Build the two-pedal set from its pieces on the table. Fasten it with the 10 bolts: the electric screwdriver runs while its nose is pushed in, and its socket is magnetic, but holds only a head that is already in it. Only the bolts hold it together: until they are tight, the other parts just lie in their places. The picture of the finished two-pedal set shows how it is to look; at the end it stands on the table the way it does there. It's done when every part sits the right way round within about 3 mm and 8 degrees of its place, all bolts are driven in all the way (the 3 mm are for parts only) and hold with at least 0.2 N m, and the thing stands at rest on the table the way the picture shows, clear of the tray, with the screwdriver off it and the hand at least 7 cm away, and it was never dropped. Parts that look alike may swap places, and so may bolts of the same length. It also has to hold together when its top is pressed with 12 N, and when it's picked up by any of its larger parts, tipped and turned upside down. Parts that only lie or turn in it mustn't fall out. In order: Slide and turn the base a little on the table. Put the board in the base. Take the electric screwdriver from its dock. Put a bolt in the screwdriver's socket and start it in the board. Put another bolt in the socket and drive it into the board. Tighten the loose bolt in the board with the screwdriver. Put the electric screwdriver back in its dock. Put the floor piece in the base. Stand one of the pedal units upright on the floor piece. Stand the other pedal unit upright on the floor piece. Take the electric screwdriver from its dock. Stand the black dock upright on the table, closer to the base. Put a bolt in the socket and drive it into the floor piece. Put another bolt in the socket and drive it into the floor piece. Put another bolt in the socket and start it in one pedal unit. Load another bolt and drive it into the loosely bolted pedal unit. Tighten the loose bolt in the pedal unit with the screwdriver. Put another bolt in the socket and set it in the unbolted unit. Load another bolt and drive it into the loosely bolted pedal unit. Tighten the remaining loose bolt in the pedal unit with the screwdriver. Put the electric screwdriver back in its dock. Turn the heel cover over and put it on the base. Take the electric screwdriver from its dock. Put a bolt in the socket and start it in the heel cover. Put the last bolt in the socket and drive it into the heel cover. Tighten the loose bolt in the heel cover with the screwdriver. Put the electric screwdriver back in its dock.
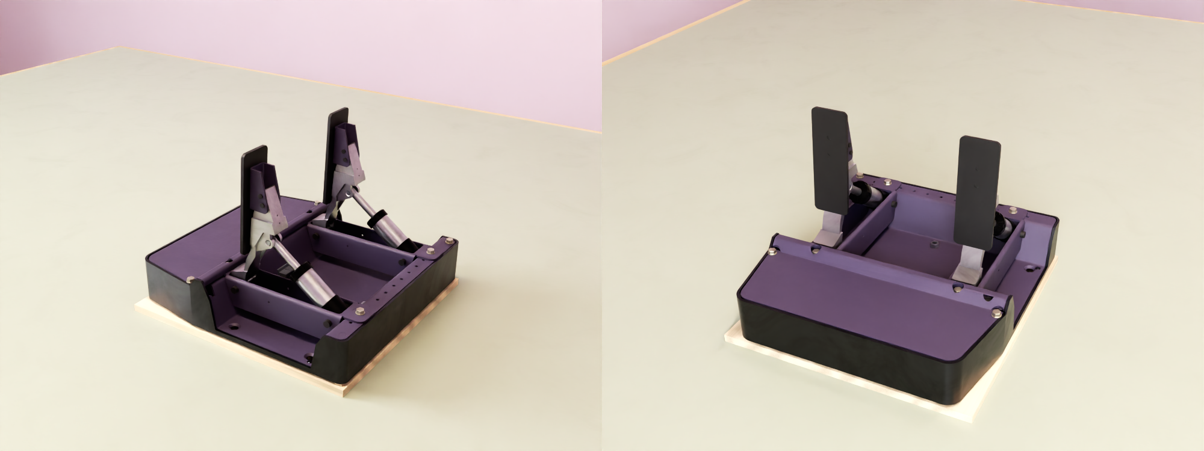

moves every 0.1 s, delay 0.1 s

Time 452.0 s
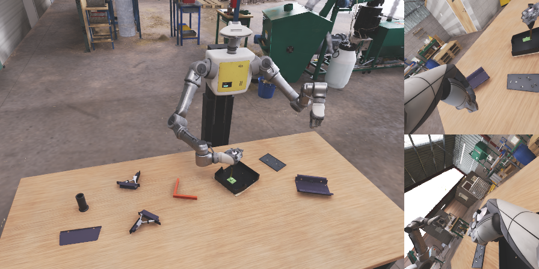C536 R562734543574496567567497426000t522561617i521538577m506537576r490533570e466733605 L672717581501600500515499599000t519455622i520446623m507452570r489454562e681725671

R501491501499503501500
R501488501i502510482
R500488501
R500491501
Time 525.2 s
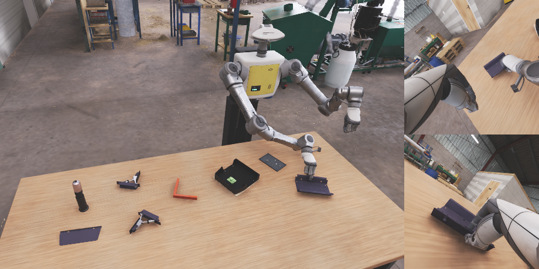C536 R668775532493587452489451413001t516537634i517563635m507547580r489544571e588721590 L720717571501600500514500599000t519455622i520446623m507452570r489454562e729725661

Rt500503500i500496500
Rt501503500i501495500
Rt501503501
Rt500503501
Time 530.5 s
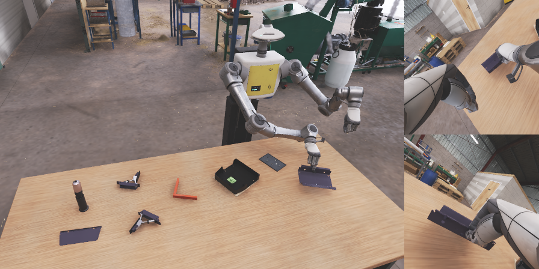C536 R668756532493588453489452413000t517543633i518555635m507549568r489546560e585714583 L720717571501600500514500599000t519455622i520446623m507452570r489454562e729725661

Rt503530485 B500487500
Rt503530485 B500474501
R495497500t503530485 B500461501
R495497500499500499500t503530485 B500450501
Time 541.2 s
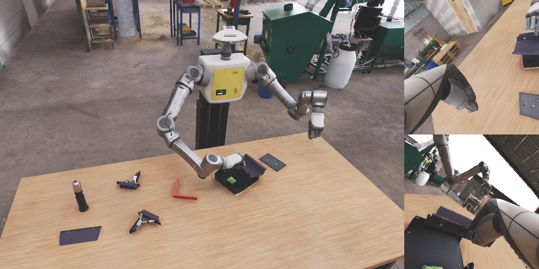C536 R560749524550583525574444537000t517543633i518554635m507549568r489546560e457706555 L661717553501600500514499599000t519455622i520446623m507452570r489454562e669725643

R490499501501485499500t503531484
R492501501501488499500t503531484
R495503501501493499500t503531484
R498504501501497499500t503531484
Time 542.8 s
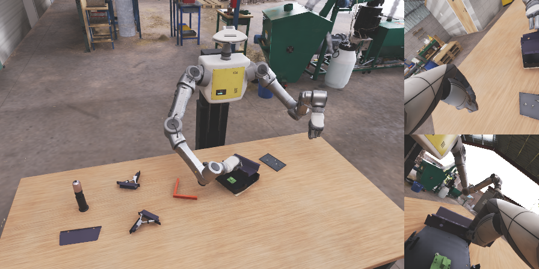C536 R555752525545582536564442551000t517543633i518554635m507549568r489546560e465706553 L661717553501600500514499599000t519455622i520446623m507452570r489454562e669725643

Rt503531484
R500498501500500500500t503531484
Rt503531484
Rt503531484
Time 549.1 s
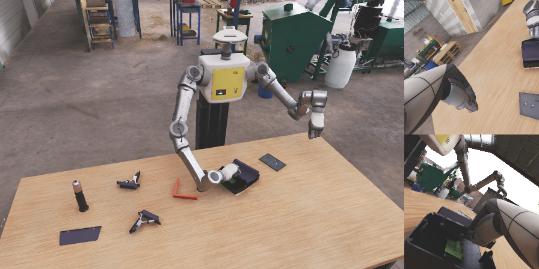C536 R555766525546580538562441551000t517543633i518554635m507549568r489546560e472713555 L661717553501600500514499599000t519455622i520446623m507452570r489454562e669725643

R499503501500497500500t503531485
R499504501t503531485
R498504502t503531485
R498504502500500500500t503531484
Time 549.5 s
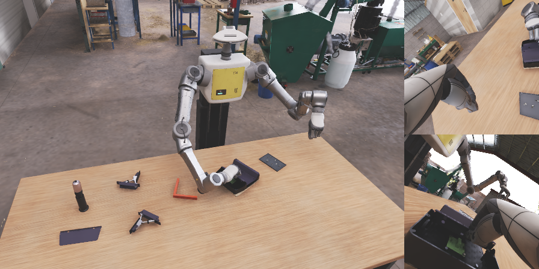C536 R556768525544581539561441553000t517543633i518554635m507549568r489546560e476713554 L661717554501600500514500599000t519455622i520446623m507452570r489454562e669725643

R498504502t503531484
R499504502499501500500t503531484
R499504502499502500500t503531484
R499504502500503500500t503531485
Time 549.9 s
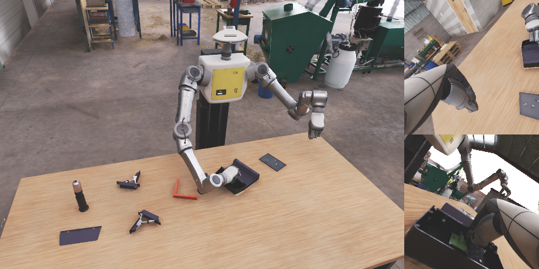C536 R556770525544581538562442553000t517544633i518554635m507549568r489546560e477714555 L661717553501600500514500599000t519455622i520446623m507452570r489454562e669725643

R499503502500504500500t503530485
R499502502500505500500t503530485
R499500502500504500500t503530485
Rt503530485
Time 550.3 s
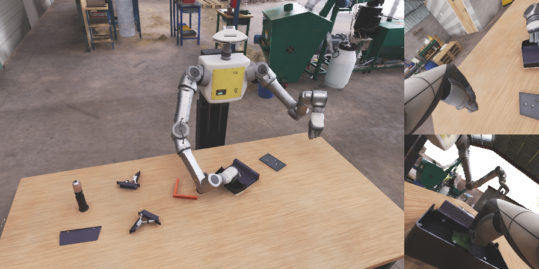C536 R556772525546582536565442549000t518544633i518554635m507549568r489546560e474716556 L661717554501600500514500599000t519455622i520446623m507452570r489454562e669725643

Rt503530485
Rt503530485
Rt503530485
R499498502t503530485
Rt503530485
Rt503530485
Rt503530485
Rt503530485
Rt503530485
Rt503530485
Rt503530485
Rt503530485
Rt503530485
Rt503530485
Rt503530485
Rt503530485
Rt503530485
Rt503530485
Rt503530485
Rt503530485
Rt503530485
R500500502499500500500t502521491i504479490
Rt500505498i501495498
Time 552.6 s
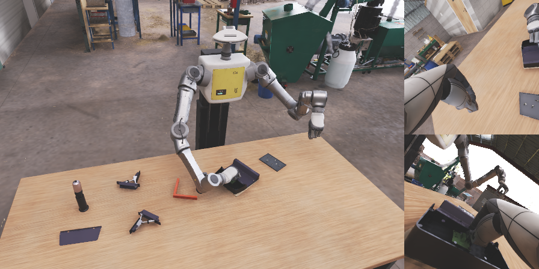C536 R556772525546582535565442549000t518544633i518554635m507549568r489546560e473716556 L661717553501600500514499599000t519455622i520446623m507452570r489454562e669725643

Rt500499500i500501500
hold
Rt500498500i500502500
hold
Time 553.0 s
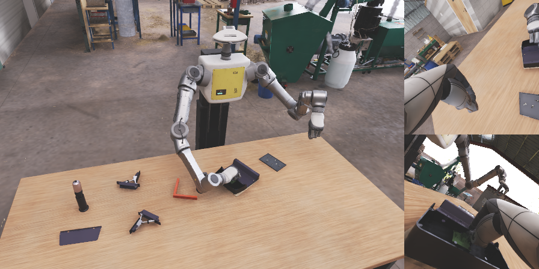C536 R556772525546582535565443550000t517542633i518554635m507549568r489546560e473716556 L661717554501600500514500599000t519455622i520446623m507452570r489454562e669725643

Rt499496500i499504500
Rt498491501i498510501m500498503r500498504
Rt498489501i498510501m500499504r500497507
Rt498489501i499508500m500499508r500497507
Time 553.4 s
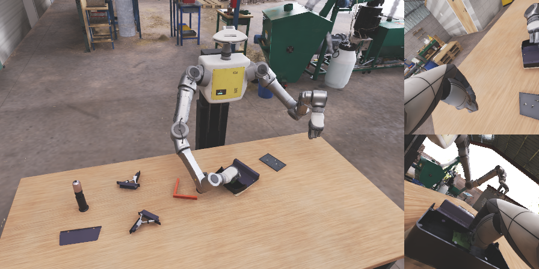C536 R556772525546582535565443549000t517539633i518559635m507549569r489546561e473716556 L661717554501600500514500599000t519455622i520446623m507452570r489454562e669725643

Rt498488502m500500504r500499506
Rt498488502i500502500m500500502r500500504
Rt498487503m500500502
R498499500t498487503
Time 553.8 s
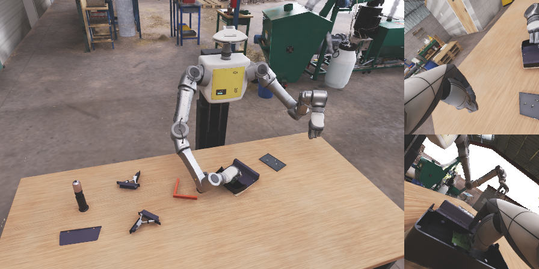C536 R556772526546582535565442550004t516536632i517566635m507548575r489543570e473716556 L661717554501600500514500599000t519455622i520446623m507452570r489454562e669725643

Rt498486503m500500502r500500501
R498500499t498486503m500500502
R498498497t497485502m500500502
R496494495m500500502
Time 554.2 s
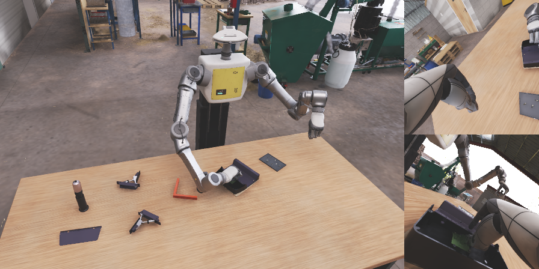C536 R556772526546582535565442549005t516535633i517567635m507547578r489543571e473715556 L661717554501600500514500599000t519455622i520446623m507452570r489454562e669725643

R493489494t498487502
R492484495t498489502
R493478496t499494501
R496472498t501507499
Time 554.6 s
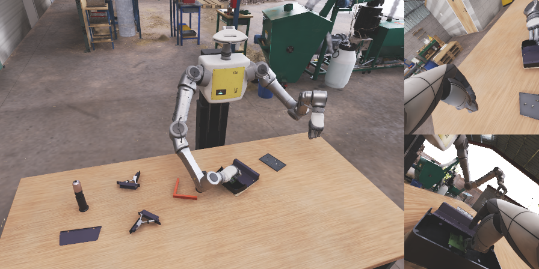C536 R554767523546582535565443549019t514522636i517567635m507547580r489543571e470712555 L661717553501600500514499599000t519455622i520446623m507452570r489454562e669725643

R498470500t502511499
R499474501t502511499
R499481501
hold
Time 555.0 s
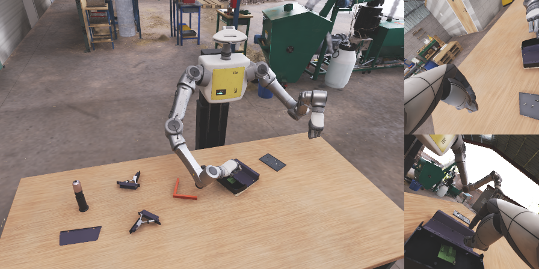C536 R553757523545582534566443550009t515531635i517567635m507547580r489543571e466708553 L661717554501600500514500599000t519455622i520446623m507452570r489454562e669725643

hold
hold
hold
hold
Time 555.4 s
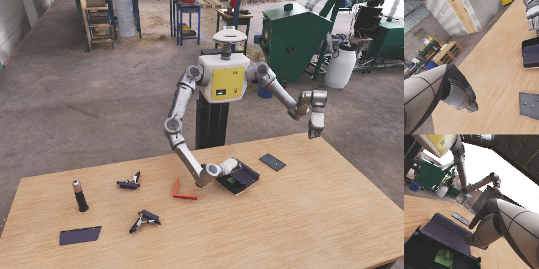C536 R553755523546582535565443549007t516534635i517567635m507547580r489543571e465707553 L661717554501600500514500599000t519455622i520446623m507452570r489454562e669725643

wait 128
B500497500
B500490500
B500481500
B499471500
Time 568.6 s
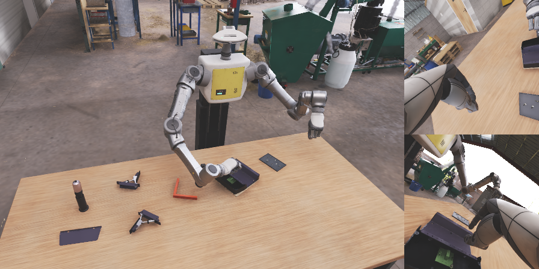C536 R552755522545582535566443550007t516534635i517567635m507548580r489543571e463707553 L660717553500600500514500599000t519455622i520446623m507452570r489454562e668725643

R496499500 B499462500
B499454500
B500448499
B499442499
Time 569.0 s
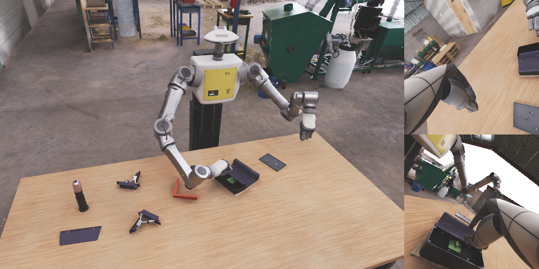C536 R535755517546582535565443549007t516534635i517567635m507548580r489543571e443707547 L642717548501600500514500599000t519455622i520446623m507452570r489454562e648725636

B499436500
B499432500
B499429499
B499428499
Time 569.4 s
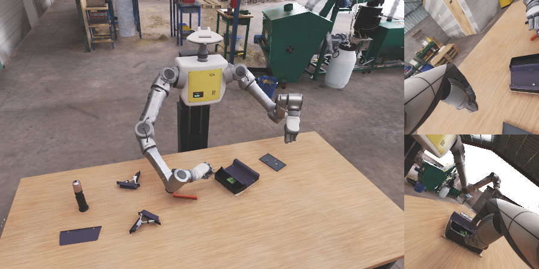C536 R512755511545582535565443549007t516534635i517567635m507548580r489543571e424707541 L620717541500600500514500599000t519455622i520446623m507452570r489454562e628725631

B499428500
B499429500
B499432499
B499436499
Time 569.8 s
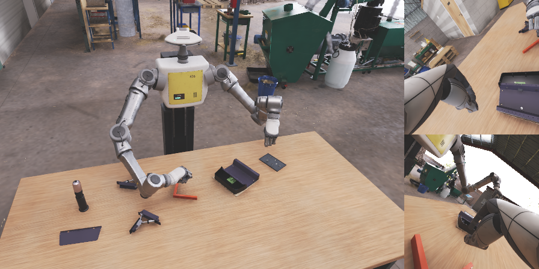C536 R483755502546582535565443549007t516534635i517567635m507548580r489543571e394707532 L590717532501600500514499599000t519455622i520446623m507452570r489454562e599725622

B499440500
B499447500
B499454499
B499462499
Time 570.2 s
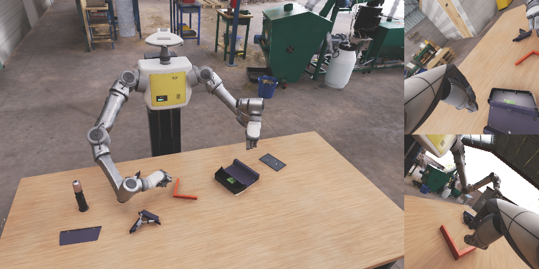C536 R455755494546582535565442549007t516534635i517567635m507548580r489543571e365707524 L563717524501600500514499599000t519455622i520446623m507452570r489454562e570725613

B500470500
B500479500
B500489500
hold
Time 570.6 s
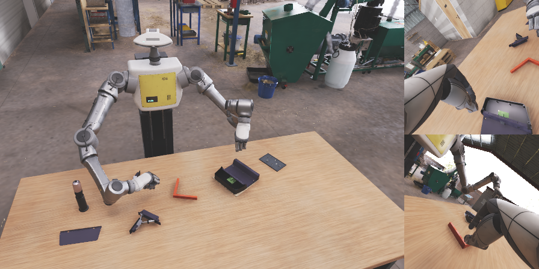C536 R445755491546582535565442549007t516534635i517567635m507548580r489543571e357707522 L552717521501600500514499599000t519455622i520446623m507452570r489454562e562725611

hold
hold
hold
hold
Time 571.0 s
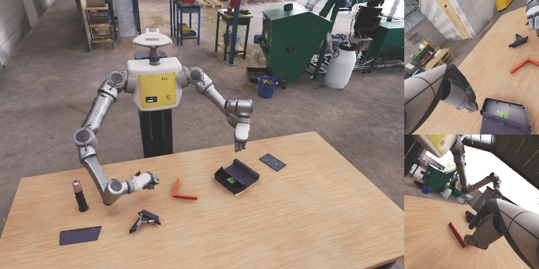C536 R445755491546582534566443549007t516534635i517567635m507548580r489543571e356707521 L552717521501600500514500599000t519455622i520446623m507452570r489454562e561725610

hold
hold
hold
hold
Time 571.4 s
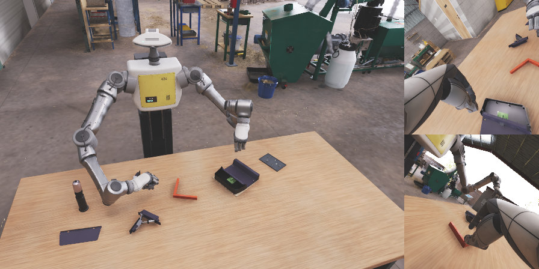C536 R445755490546582535566443549007t516534635i517567635m507548580r489543571e356707521 L552717521501600500514500599000t519455622i520446623m507452570r489454562e561725610

hold
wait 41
R499498501
R499494501
R499490501
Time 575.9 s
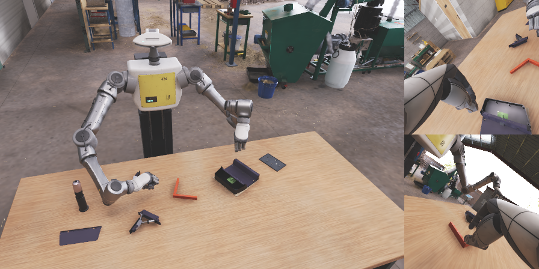C536 R445754491546582535566443549007t516534635i517567635m507548580r489543571e356707521 L552717521501600500514500599000t519455622i520446623m507452570r489454562e561725610

R499488501
R499488501
R500489501
R500491501
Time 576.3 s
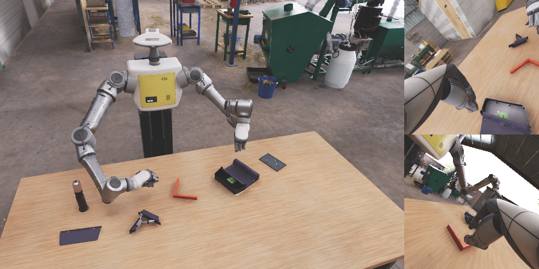C536 R445749490546582534566443549007t516534635i517567635m507548580r489543571e354704521 L552717521501600500514500599000t519455622i520446623m507452570r489454562e561725610

hold
hold
hold
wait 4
R500498501
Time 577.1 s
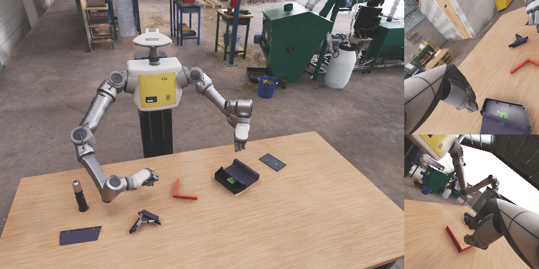C536 R445748490546582535566443549007t516534635i517567635m507548580r489543571e354704521 L552717521501600500514500599000t519455622i520446623m507452570r489454562e561725610

R503496498499502497500
R510493494498505494500
R516489489497509490500e503505502
R521484483495513486500
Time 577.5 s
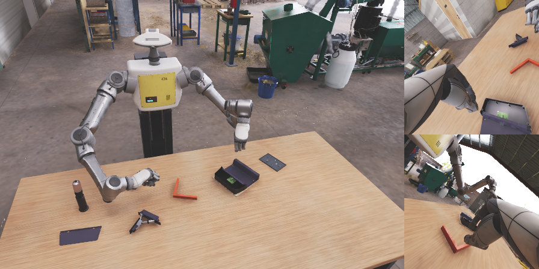C536 R449746487554579529564439546007t516534635i517567635m507548580r489543571e354705521 L552717521501600500514500599000t519455622i520446623m507452570r489454562e561725610

R523479475494517483500e501509504
R524475467494521481500e501510504
R522472459494525481500
R516470451494529482500e499516508
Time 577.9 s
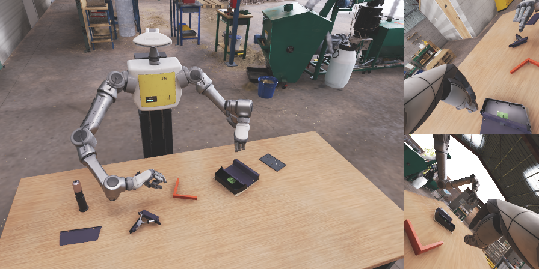C536 R458737475574566508560429537007t516534635i517567635m507548580r489543571e354708523 L552717521501600500514500599000t519455622i520446623m507452570r489454562e561725610

R507471444495534483500e497516509
R495476438498537486500e496517511
R483485436501538490500e497519513
R471497437504539494500e497520514
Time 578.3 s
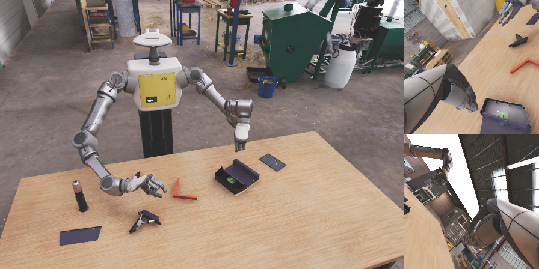C536 R460726449581549467555418513007t516534635i517567635m507548580r489543571e353713526 L552717521501600500514500599000t519455622i520446623m507452570r489454562e561725610

R462510443509537499500
R456525454514534505500e497522517
R454538468518529509500
R456547484521523512500e497520517
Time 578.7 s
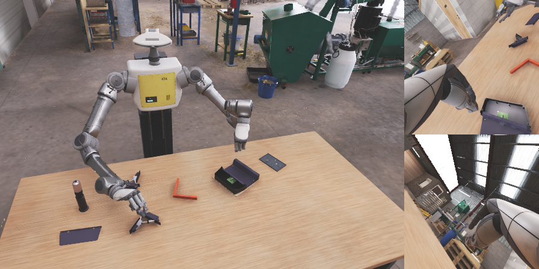C536 R442733426557558441553420473007t516534635i517567635m507548580r489543571e351720532 L552717521501600500514500599000t519455622i520446623m507452570r489454562e561725610

R462547495523516514500e502517514
R473539502522508517500e509509505
R484524502520503519500e517500494
R491511502518499520500e521492486
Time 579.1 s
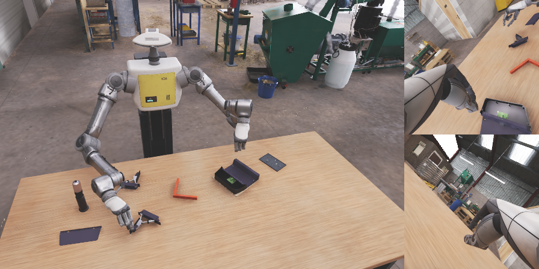C536 R427753425530586458560449439007t516534635i517567635m507548580r489543571e351726536 L552717521501600500514500599000t519455622i520446623m507452570r489454562e561725610

R495503507517494519500e522488483
R497499512515491517500e520486484
R499495516514489514500e520486485
R500492517513488512500e519486485
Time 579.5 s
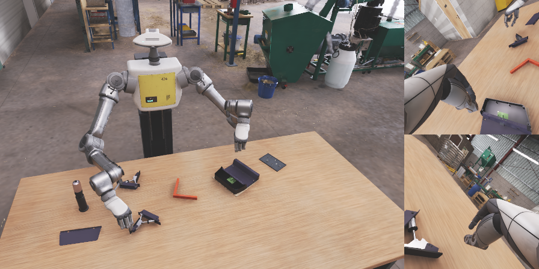C536 R425754429514597479574476438007t516534635i517567635m507548580r489543571e357723531 L552717521501600500514499599000t519455622i520446623m507452570r489454562e561725610

R501490517512488510500e518486486
R502489516510489508500e516486488
R501489514508490506500e514487490
R500491512506492504500
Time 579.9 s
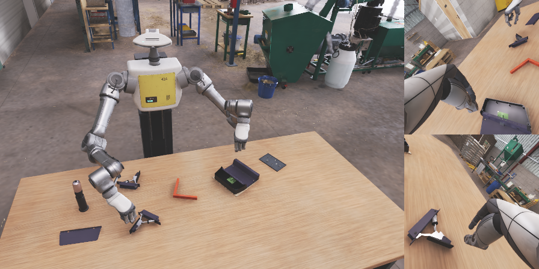C536 R425751436503600496586495449007t516534635i517567635m507548580r489543571e363718526 L552717521501600500514500599000t519455622i520446623m507452570r489454562e561725610

R500493509504494503500e509493494
R500495505
R500497502501499501500
R499499501501500500500
